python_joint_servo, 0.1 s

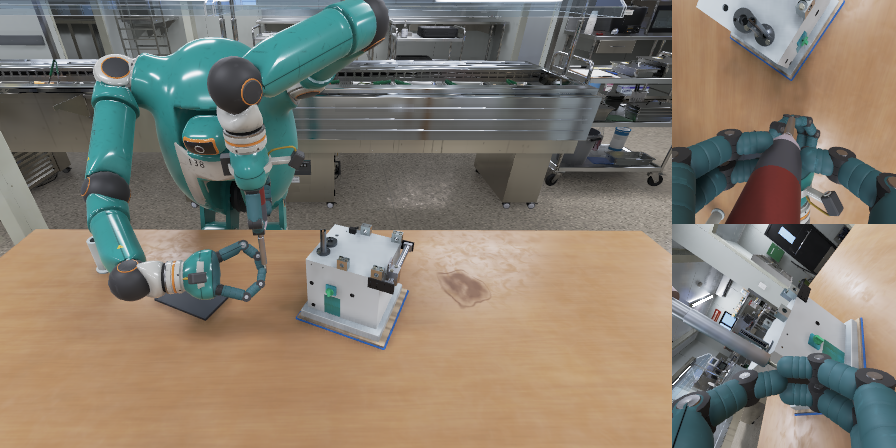R joints 68 7 -35 46 -57 66 -130, 506 190 153, -22 97 -7, 61 8 -79, 0, tips 0 -6 129, 12 3 130, -12 4 130. L joints 127 57 -110 83 -55 82 48, 512 191 265, -14 1 -99, 98 12 -14, 21, tips 0 19 129, 12 -16 130, -12 -21 129. Torso joints 457. Base. Camera 1057 323 607, -84 0 -54, 0 100 0
right.servo_j([1.183, 0.129, -0.613, 0.797, -0.986, 1.158, -2.270])
right.gripper.move(0.000)
right.move_thumb(0.000, -0.006, 0.129)
right.move_index(0.012, 0.003, 0.130)
right.move_middle(-0.012, 0.004, 0.130)
left.servo_j([2.213, 0.997, -1.924, 1.454, -0.958, 1.434, 0.843])
left.gripper.move(0.021)
left.move_thumb(0.000, 0.019, 0.129)
left.move_index(0.012, -0.016, 0.130)
left.move_middle(-0.012, -0.021, 0.129)
torso.move(0.457)
base.move(0.000, 0.000, 0.000)

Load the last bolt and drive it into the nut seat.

right.servo_j([1.182, 0.129, -0.613, 0.795, -0.987, 1.158, -2.270])
right.move_thumb(0.000, -0.005, 0.128)
right.move_index(0.012, 0.002, 0.129)
right.move_middle(-0.012, 0.003, 0.129)
left.servo_j([2.219, 0.998, -1.921, 1.450, -0.955, 1.443, 0.842])
left.gripper.move(0.006)
left.move_thumb(0.000, 0.008, 0.123)
left.move_index(0.012, -0.006, 0.125)
left.move_middle(-0.012, -0.010, 0.123)
